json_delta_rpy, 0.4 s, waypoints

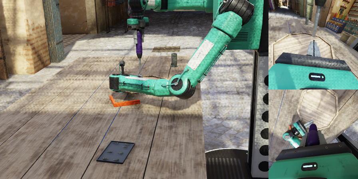R 547 -27 274, 0 0 -100, -71 -71 0, 33. L 548 -15 74, -45 -88 -12, -89 46 0, 2. Base. Camera 268 1773 589, 17 -94 -31, -99 -16 -5

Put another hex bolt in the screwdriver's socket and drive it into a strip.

{"right": {"position": {"x": -2.8, "y": 4.4, "z": -9.5}, "rotation": {"roll": -0.1, "pitch": 0.0, "yaw": 0.0}, "grip": 0.21}, "left": {"position": {"x": -0.1, "y": 0.0, "z": 0.0}, "grip": 0.00}}
